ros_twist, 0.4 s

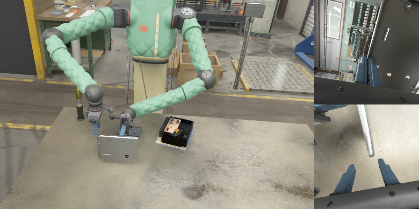R 911 -212 201, -1 0 -100, 100 1 -1, 50. L 917 -83 174, 100 -3 -1, -1 1 -100, 2. Base. Camera 2036 102 1041, -86 -1 -51, -4 100 5

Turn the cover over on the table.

right_twist: {linear: {x: 0.041, y: 0.174, z: -0.014}, angular: {x: 0.00, y: 0.00, z: 0.00}}
right_gripper: {position: 0.050}
left_twist: {linear: {x: 0.006, y: 0.020, z: -0.036}, angular: {x: 0.00, y: -0.01, z: 0.05}}
left_gripper: {position: 0.000}
cmd_vel: {linear: {x: 0.000, y: 0.000}, angular: {z: 0.000}}
